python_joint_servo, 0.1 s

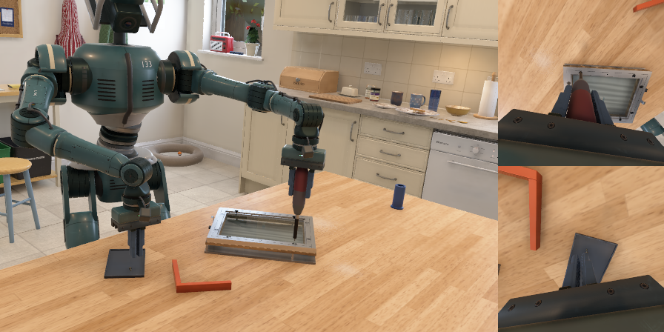R joints 72 16 -91 65 -103 77 40, 538 -86 55, 0 0 -100, 18 -98 0, 6. L joints 84 31 -80 42 82 -90 -32, 625 332 199, 1 -1 -100, -68 -73 0, 35. Torso joints 416. Base. Camera 1623 -395 614, -84 47 -28, 47 88 7
right.servo_j([1.250, 0.288, -1.588, 1.133, -1.805, 1.347, 0.695])
right.gripper.move(0.006)
left.servo_j([1.470, 0.535, -1.402, 0.732, 1.432, -1.579, -0.566])
left.gripper.move(0.035)
torso.move(0.416)
base.move(0.000, 0.000, 0.000)

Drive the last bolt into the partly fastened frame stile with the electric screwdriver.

right.servo_j([1.255, 0.294, -1.597, 1.144, -1.798, 1.344, 0.544])
right.gripper.move(0.008)
left.servo_j([1.472, 0.536, -1.402, 0.735, 1.432, -1.581, -0.565])
left.gripper.move(0.001)
